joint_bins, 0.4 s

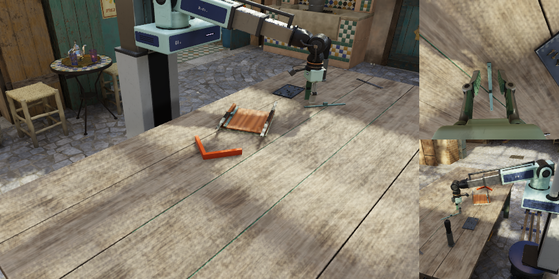R joints -17 78 105 105 0 -78 -35, 677 186 41, 0 0 -100, -79 62 0, 36. Torso joints 680. Base. Camera 1288 -1081 610, -59 63 -50, 73 68 0

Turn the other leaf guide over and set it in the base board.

126 136 130 130 128 120 179 96 128 128 128 128
